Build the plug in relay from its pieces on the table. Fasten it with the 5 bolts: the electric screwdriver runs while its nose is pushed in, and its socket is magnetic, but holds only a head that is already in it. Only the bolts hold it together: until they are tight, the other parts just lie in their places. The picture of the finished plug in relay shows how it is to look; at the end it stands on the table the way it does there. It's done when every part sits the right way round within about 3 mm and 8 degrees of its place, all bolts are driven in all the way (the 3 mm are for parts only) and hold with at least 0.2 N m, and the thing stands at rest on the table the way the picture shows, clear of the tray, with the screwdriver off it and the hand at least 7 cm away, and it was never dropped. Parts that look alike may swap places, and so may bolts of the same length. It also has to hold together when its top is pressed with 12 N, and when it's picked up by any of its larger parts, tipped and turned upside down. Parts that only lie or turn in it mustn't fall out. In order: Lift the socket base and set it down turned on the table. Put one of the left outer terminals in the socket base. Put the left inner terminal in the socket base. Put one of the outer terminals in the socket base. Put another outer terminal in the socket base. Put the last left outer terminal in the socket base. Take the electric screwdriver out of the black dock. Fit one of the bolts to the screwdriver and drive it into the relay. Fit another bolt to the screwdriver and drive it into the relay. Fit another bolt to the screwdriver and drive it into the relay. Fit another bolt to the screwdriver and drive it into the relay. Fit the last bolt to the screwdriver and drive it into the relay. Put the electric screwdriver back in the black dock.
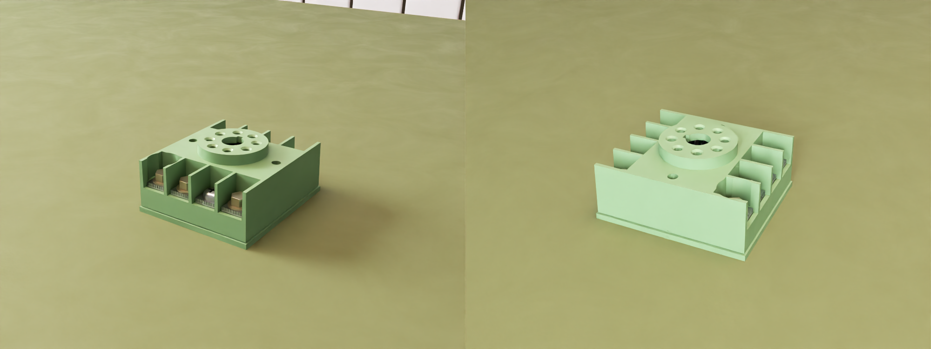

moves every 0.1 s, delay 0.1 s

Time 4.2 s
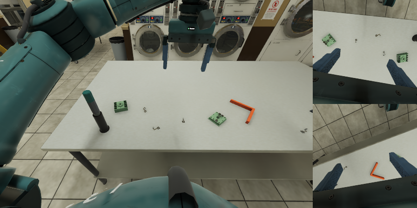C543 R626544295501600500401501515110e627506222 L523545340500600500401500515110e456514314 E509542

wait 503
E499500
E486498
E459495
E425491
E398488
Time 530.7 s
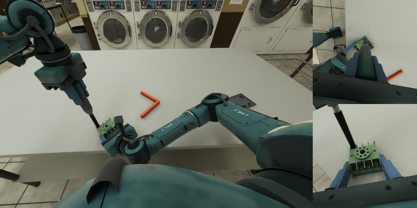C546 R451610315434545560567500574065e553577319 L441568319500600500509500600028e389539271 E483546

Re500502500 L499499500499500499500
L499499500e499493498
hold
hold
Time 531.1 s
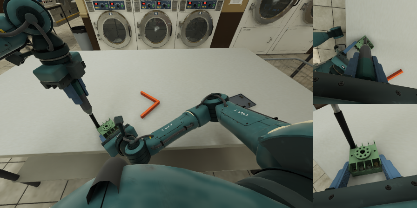C546 R451609315434545560567500574065e553577320 L441567319501600499509500600028e388535270 E483546

hold
hold
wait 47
Le500495499
L501500499
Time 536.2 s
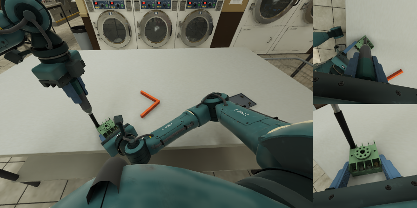C546 R451609315434545560567500574065e553577320 L441566319501600499509501600028e388535270 E483546

hold
hold
hold
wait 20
L501499500e500494499
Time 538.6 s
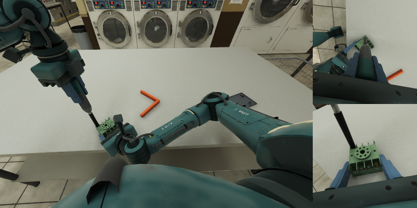C546 R451608315434545560567500574065e553577320 L441566318501600499509500600028e388533270 E483546

hold
hold
L500500500
hold
hold
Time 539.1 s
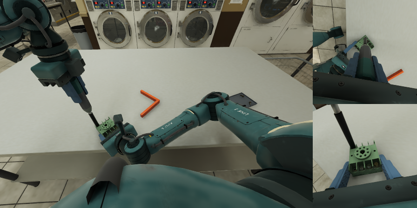C546 R451608315434545560567500574065e553576320 L441565318501600500509500600028e388531269 E483546

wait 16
L501499500e500495500
hold
hold
L500500500499500499500
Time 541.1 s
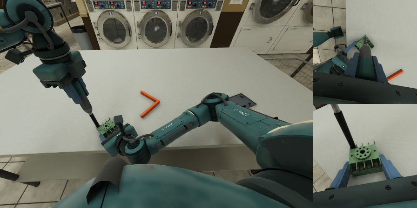C546 R451609315434545560567500574065e553577319 L441566318501600499509500600028e388531269 E483546

hold
hold
hold
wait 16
L501501500
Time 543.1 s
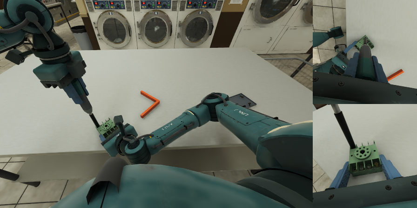C546 R451609315434545560567500574065e553577319 L441567318501600499509501600028e388531269 E483546

L501504500
L500507500
L500507500
hold
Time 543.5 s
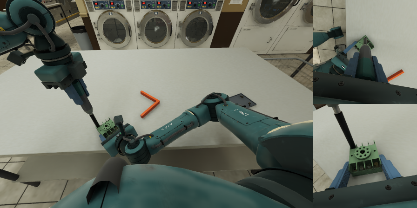C546 R451609315434545560567500574065e553577320 L441568319501600499509501600028e388532269 E483546

hold
L500505500
hold
L500506500
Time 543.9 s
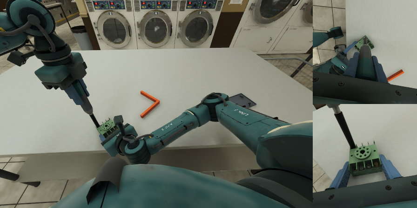C546 R451609315434545560567500574065e553577320 L441568319501600499509501600028e388532269 E483546

hold
hold
hold
hold
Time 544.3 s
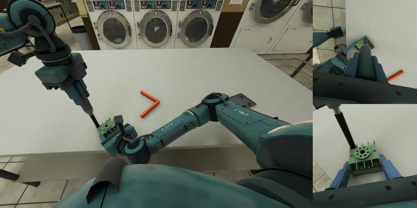C546 R451609315434545560567500574065e553577320 L441568319501600499509500600028e388532269 E483546

L500506500
hold
hold
hold
